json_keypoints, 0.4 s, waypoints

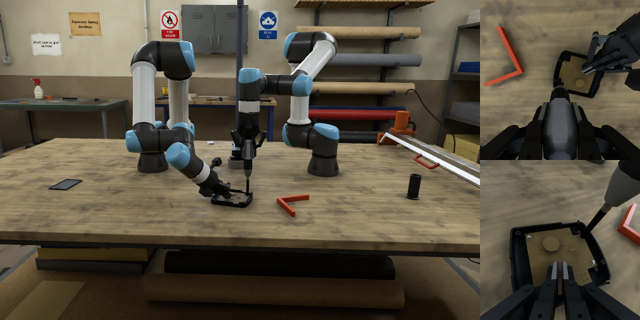R 460 -27 799, -53 50 -68, 52 83 21, 5. L 419 56 952, 1 0 -100, 0 -100 0, 31. Camera 1589 66 1260, -96 -3 -28, -4 100 1
{"right": {"points": [523.8, -87.3, 880.2, 453.7, -36.9, 795.9, 466.4, -16.5, 801.1]}, "left": {"points": [417.9, 55.9, 1072.4, 419.2, 30.2, 952.5, 419.3, 81.6, 952.5]}}

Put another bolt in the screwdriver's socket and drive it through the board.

{"right": {"points": [522.2, -86.6, 876.4, 451.7, -37.2, 791.6, 465.9, -14.6, 797.4]}, "left": {"points": [417.9, 56.1, 1068.5, 419.2, 35.0, 948.5, 419.3, 76.8, 948.5]}}
